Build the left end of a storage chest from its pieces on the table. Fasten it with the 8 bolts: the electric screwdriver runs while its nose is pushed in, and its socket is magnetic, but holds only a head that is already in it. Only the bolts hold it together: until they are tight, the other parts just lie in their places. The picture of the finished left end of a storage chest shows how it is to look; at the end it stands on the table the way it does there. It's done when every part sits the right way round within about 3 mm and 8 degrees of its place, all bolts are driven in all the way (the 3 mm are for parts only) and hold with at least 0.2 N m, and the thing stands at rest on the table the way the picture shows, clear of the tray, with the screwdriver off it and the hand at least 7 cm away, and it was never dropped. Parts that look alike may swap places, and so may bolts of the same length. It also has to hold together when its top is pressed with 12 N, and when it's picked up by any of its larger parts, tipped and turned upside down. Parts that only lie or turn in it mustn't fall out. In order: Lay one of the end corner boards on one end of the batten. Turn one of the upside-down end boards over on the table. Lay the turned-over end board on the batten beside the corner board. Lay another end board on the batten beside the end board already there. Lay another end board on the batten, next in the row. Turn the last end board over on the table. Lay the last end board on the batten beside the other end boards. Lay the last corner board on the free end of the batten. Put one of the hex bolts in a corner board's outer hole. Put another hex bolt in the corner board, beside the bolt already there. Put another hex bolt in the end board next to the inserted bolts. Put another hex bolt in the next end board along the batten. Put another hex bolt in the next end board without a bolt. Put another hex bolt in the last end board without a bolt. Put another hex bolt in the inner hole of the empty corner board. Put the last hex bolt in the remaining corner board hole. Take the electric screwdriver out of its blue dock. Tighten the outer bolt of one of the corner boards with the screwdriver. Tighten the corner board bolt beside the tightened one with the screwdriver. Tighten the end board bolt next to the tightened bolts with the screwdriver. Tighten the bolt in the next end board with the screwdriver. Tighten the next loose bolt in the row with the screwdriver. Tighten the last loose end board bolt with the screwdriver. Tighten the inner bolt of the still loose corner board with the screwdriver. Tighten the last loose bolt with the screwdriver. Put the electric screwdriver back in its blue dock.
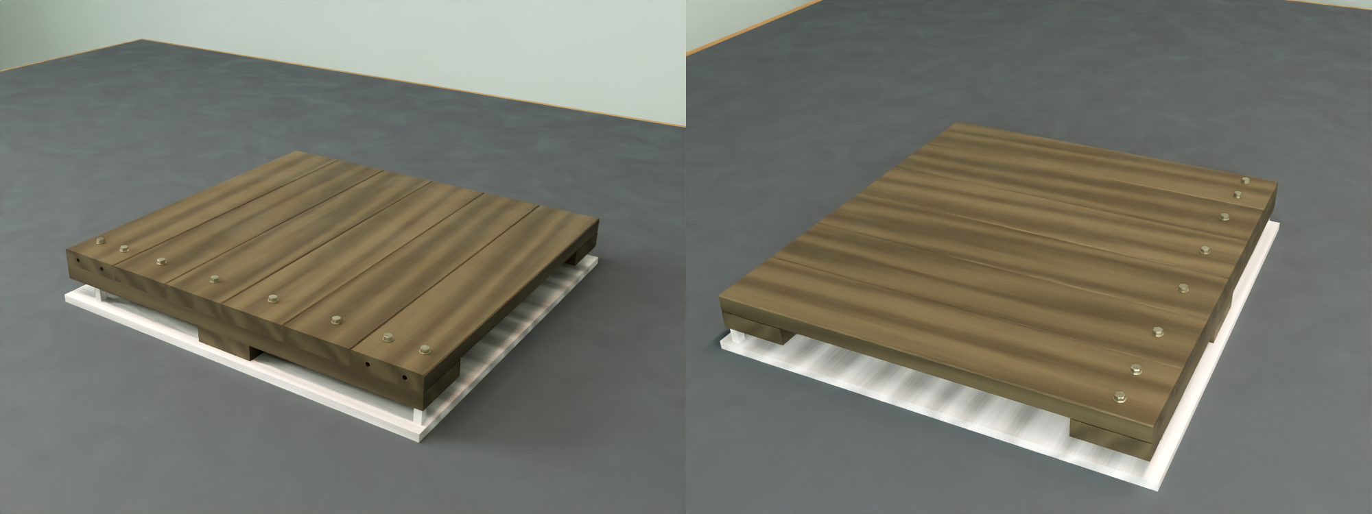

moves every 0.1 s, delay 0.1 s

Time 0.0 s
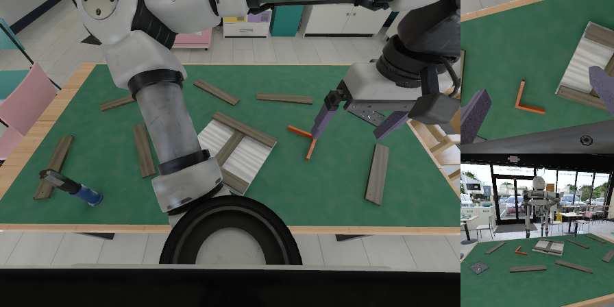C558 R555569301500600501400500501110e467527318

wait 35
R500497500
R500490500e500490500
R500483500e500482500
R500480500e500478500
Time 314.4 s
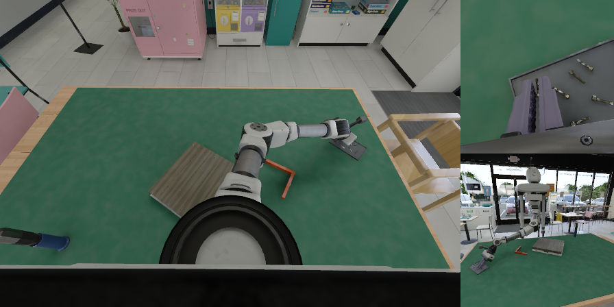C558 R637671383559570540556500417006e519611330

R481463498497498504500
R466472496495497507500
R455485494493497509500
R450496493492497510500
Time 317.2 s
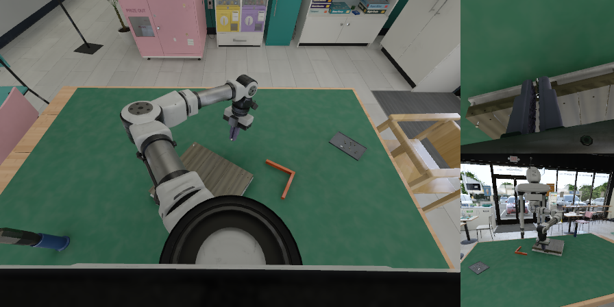C558 R500658366480593470581499442006e448584323

R448500493490497507500e492481495
R448500494489496507500e495477497
R451500494490496507500
R456500495491497506500
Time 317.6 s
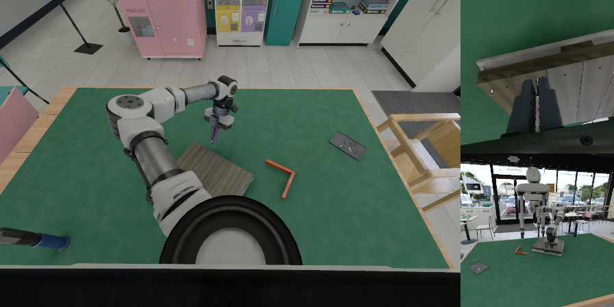C558 R479658363473586456584499446006e444577320

R465500496493498505500
R475502497495499503500
R486507499497499502500
R492512499
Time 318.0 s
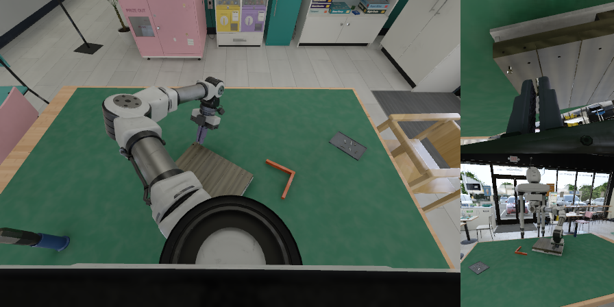C558 R466658362470580448586499448006e442576319

R497514500499500501500
R499511500
hold
hold
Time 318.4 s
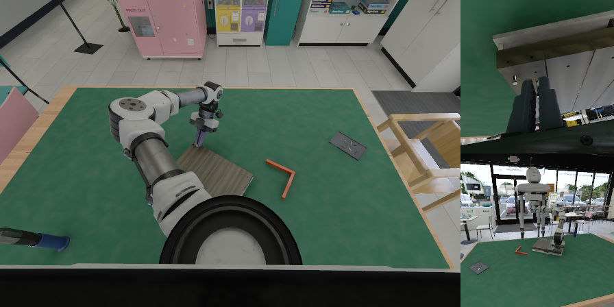C558 R464663362469578446586499449006e443579320

hold
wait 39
R500501500
R500502500
R500503500
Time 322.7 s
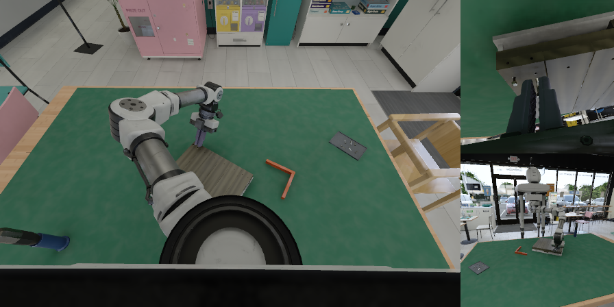C558 R464663362469579447586499449006e443579320

R500504500
hold
R500503500
hold
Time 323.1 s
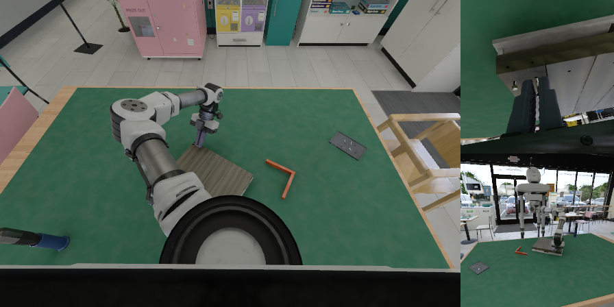C558 R464664362469579447586499449006e444580320

R500502500
R500502500
R500502500
R500502500
